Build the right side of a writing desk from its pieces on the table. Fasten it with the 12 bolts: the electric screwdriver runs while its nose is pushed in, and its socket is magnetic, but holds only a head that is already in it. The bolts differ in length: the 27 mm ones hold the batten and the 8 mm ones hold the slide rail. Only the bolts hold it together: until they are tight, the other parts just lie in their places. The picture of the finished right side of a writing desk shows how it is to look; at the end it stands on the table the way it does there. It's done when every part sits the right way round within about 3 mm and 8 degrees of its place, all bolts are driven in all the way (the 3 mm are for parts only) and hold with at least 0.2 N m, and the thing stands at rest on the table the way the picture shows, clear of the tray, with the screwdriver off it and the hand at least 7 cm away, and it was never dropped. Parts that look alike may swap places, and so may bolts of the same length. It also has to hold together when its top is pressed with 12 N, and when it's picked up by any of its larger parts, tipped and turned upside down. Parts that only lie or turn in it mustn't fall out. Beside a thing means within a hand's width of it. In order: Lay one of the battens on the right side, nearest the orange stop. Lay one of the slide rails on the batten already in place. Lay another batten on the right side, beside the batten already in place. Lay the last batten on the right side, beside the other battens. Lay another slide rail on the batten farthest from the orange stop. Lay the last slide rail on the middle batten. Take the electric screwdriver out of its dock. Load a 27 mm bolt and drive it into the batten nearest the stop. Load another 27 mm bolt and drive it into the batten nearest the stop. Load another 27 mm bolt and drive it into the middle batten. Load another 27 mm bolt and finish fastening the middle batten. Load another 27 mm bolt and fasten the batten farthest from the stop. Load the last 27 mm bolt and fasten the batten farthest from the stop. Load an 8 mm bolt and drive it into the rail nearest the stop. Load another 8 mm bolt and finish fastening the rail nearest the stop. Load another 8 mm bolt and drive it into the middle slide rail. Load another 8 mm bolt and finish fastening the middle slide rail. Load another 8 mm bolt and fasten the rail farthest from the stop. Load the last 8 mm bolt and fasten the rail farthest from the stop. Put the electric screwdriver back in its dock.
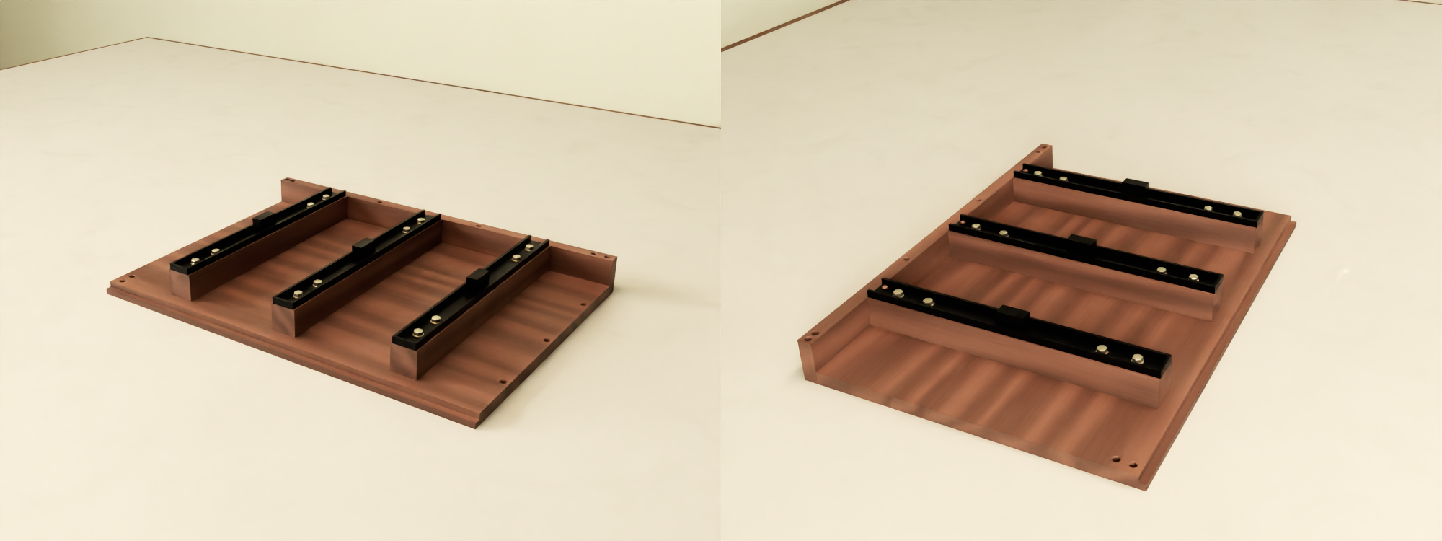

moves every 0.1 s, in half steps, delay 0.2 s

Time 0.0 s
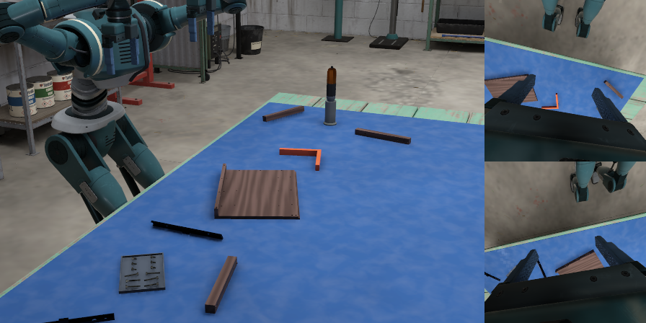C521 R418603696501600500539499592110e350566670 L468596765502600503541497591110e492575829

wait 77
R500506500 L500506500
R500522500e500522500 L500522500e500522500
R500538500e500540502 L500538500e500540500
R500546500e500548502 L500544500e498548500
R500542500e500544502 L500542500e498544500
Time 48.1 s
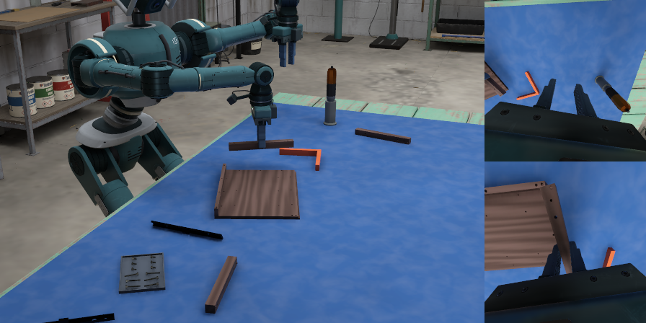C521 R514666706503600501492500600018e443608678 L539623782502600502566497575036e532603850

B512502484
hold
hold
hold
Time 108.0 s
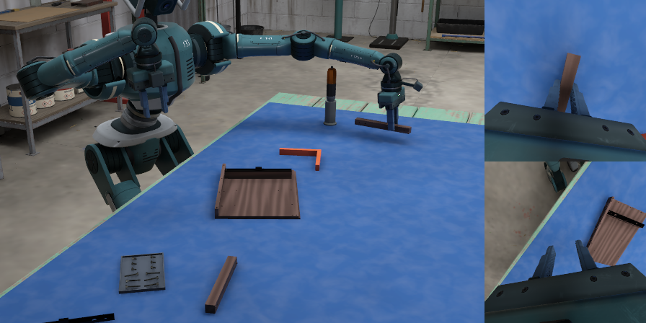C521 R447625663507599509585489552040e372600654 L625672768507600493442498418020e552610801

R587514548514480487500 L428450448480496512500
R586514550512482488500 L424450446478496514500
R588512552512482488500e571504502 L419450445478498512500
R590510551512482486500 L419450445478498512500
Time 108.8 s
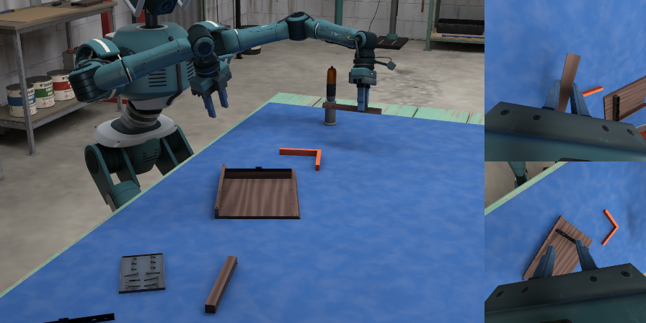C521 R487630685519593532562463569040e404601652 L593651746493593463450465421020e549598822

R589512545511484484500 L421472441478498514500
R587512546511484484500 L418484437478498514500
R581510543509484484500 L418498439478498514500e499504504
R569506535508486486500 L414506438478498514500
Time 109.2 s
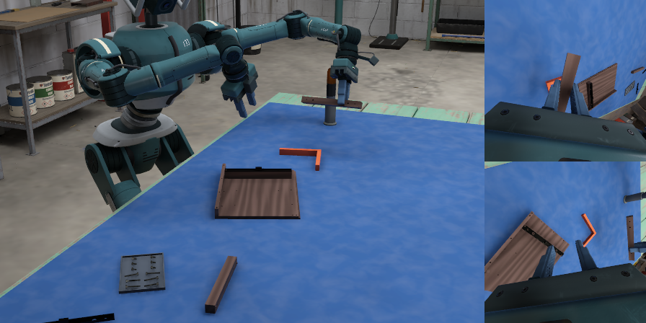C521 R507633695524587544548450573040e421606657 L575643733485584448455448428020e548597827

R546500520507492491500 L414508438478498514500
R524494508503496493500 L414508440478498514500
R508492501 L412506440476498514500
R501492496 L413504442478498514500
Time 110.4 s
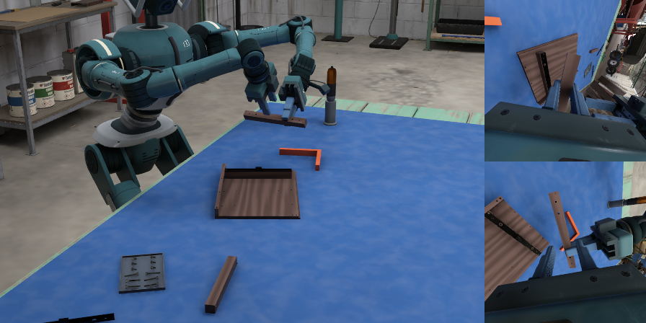C521 R520633701527582551536442573040e434609664 L532646703471555422475416451020e550601819

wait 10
R500500500500500500494
R501504504
R503510508
R507522515
R510532521
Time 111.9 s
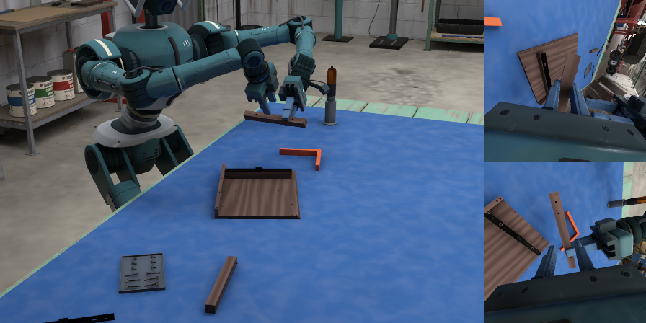C521 R520633701527582551536442573034e434609664 L532646703471555422474417451020e550601819

R510534521500498500500
R511530518
R509524517
R506520513
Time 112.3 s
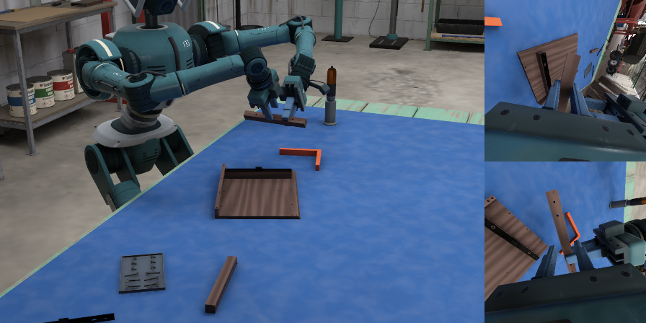C521 R522639705527582551535442574034e436612665 L532646703471555422474417451020e550601819

R504516510
R503512508
R501508504
R500504502
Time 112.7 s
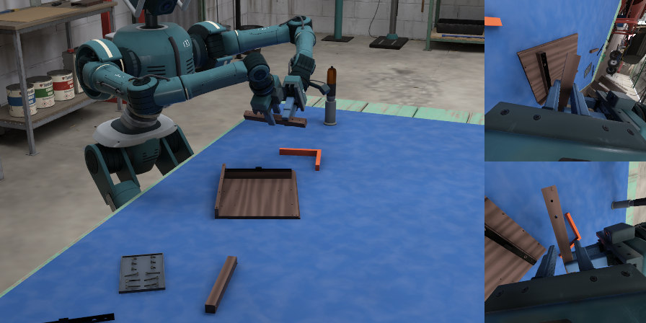C521 R523644708527582551535442574034e437614666 L532646703471555422474417451020e550601819

hold
R500500500500500500466
hold
hold
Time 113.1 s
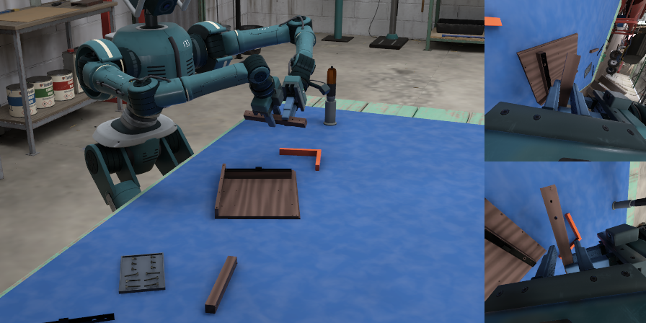C521 R524645709527582551535443574034e437615666 L532646703471555422474417451020e550601819

hold
hold
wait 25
L500500500500500500518
hold
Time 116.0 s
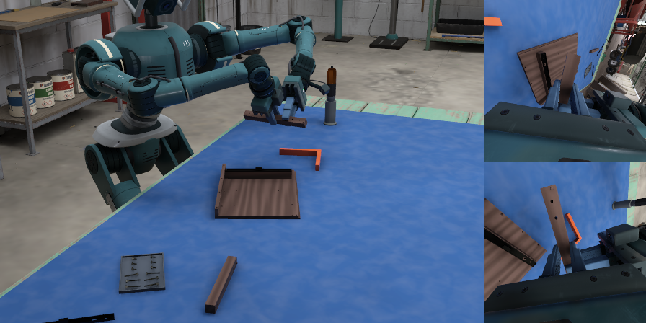C521 R523645709527582551535443574018e437615666 L532646703471555422474417451020e550601819

hold
hold
hold
hold
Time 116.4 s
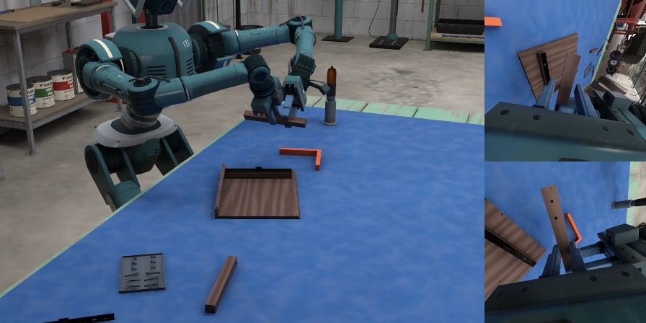C521 R524645709527582551535443574018e437615666 L532646703471555422474417451038e550601819

hold
L502500502
L503496508
L507488515
R500500498500502502500 L509480529
R499500496499506504500 L512472545504500499500
R498504490500516510500e495486497 L516468558511500496500
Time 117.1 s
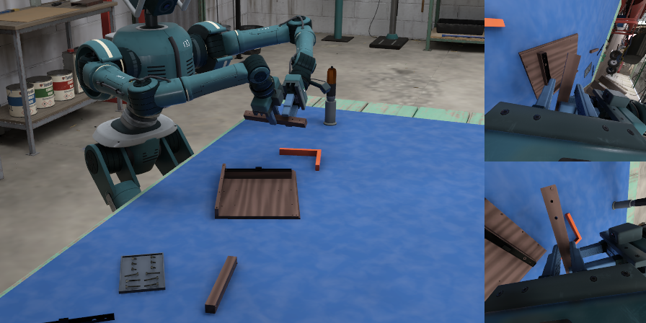C521 R524645709527582551535442574018e437615666 L533645705471555422474417451038e550601821

R495508481501530518500 L520470570523500492500
R491512469501546528500 L522474579533500490500
R489516461503560538500 L525476587542500487500
R489518457503568542500 L526474593548500484500
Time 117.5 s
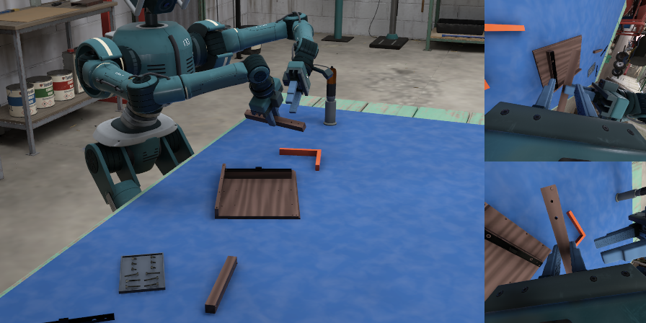C521 R523646706526584548549446568018e437613666 L536638717473562427472422444038e547598831

R486518456501572540500 L527474595550498483500
R484518454499576539500 L525474597552498483500
R484518454498576537500 L523472599552500483500
R486518454498576533500 L522472594548500484500e489472498
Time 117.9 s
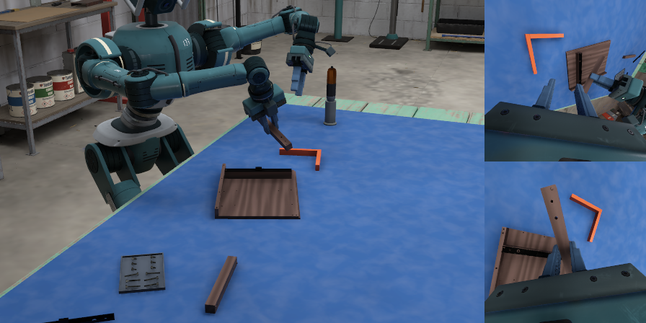C521 R521650697521591537589467532018e436609665 L542632738482585451465448422038e544594836

R488518453497578531500e496480501 L521472588546498484500
R488518453497578527500 L518474570536498488500
R486516454494578525500 L512482547525500492500
R484518454492578524500 L506490525515500495500
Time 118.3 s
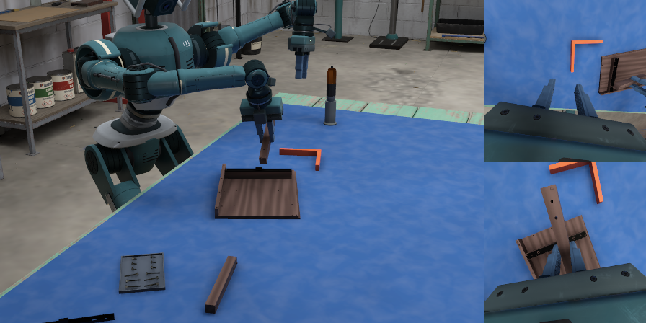C521 R518654687514596525596492475018e434605664 L547626758494599485461483409038e542590837

R484518456492580522500 L502496510508500499500
R487518458491580520500
R486516456489580516500
R487516458488576512500
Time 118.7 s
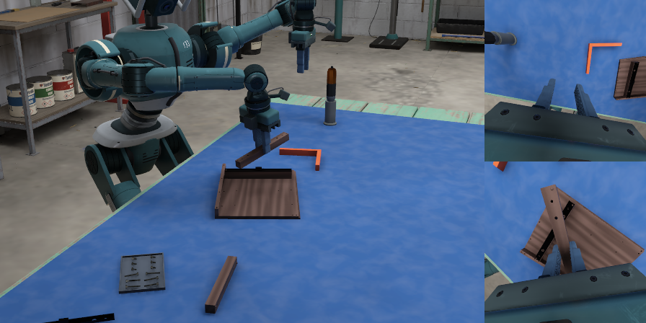C521 R514658676508599513564505424018e434602664 L549623765498600497461496408038e541588837

R489516461490566510500
R493518471493550509500
R493518483495530505500
R495514493496514503500
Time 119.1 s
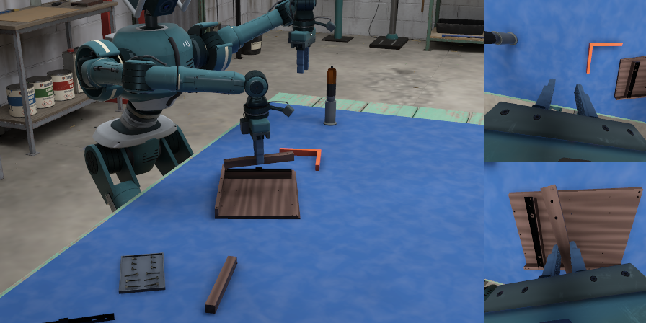C521 R511662666501600503512503401018e435601665 L549623765498600497461497408038e541588837

R498510498 L500500500
hold
R502502500
hold
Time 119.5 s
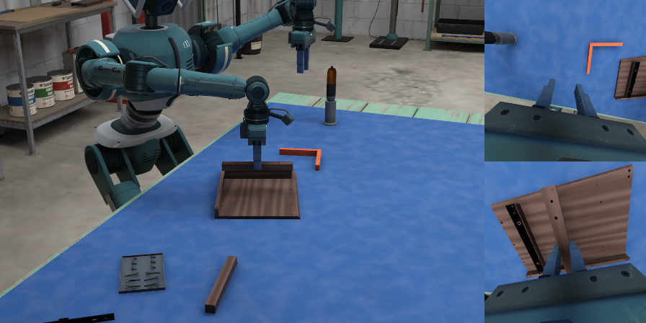C521 R510665664498600500498500400018e435602665 L549623765498600497461497408038e542588836

R500500500
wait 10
R500502500
R502512500
R502524500
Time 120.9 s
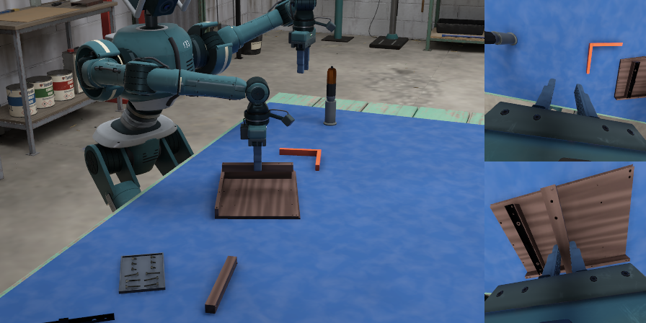C521 R510666664498600500498500400018e435602665 L549623765498600497461497408038e541588837

R504538499
R502546500498500500500
R500544500
R500532500
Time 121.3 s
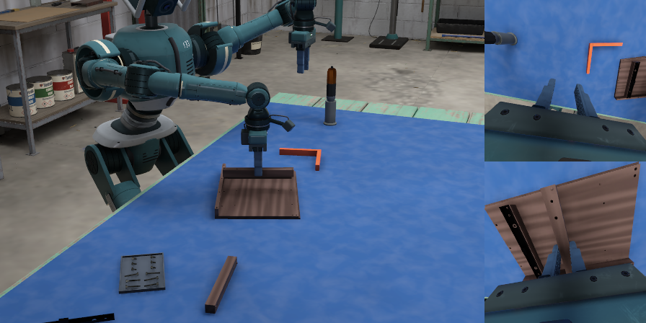C521 R511671664498600500498500400018e436605666 L549623765498600497461497408038e542588836

R498522500
R496512501
R496506501
R498504500
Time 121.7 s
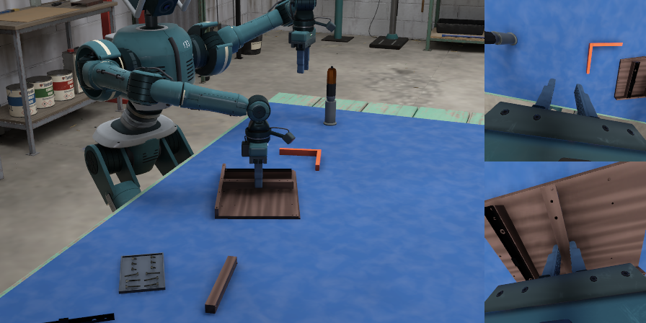C521 R511678664498600500498499400018e437608666 L549623765498600497461497408038e541588837

R498504500
R500504498
R500506498
R500508500
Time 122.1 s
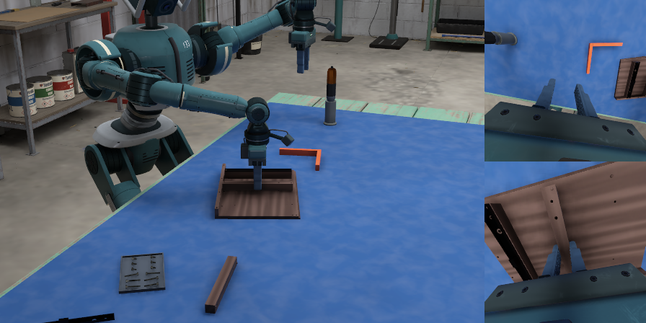C521 R510680664498600500498500400018e437609665 L549623765498600497461497408038e542588836

hold
R500504498
hold
hold
